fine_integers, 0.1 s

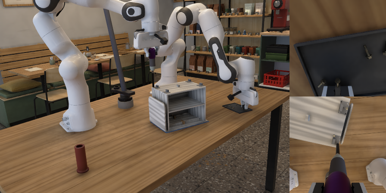R 335 -72 1134, 1 -1 -100, -9 -100 1, 36. L 614 382 781, 0 0 -100, -87 49 0, 7. Camera 1325 -1063 1343, -70 65 -30, 69 72 -6
33489,-7232,113367,31297,-1364,106,3647,61397,38204,78099,15862,-27074,-45,697

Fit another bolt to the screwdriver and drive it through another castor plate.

33508,-7158,115102,31360,-1359,59,2668,61309,38315,77530,15884,-27074,-41,849
